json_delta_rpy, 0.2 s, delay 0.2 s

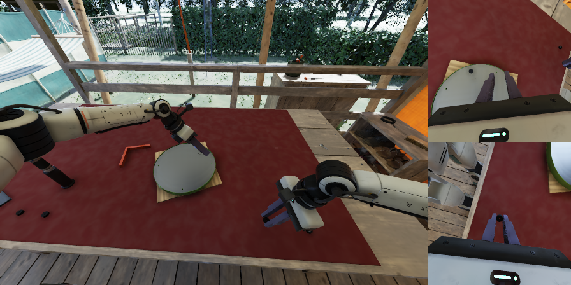R 335 -154 80, -3 30 -95, 98 19 3, 19. L 581 94 122, 9 -53 -84, -72 -62 31, 30. Base. Camera 152 8 591, 72 7 -69, 9 -100 0

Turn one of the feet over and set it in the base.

{"right": {"position": {"x": 6.5, "y": 22.6, "z": 21.8}, "rotation": {"roll": 14.9, "pitch": 1.8, "yaw": -1.3}, "grip": 0.11}, "left": {"position": {"x": -43.7, "y": -10.2, "z": 12.9}, "rotation": {"roll": -12.3, "pitch": -4.8, "yaw": -7.0}}}
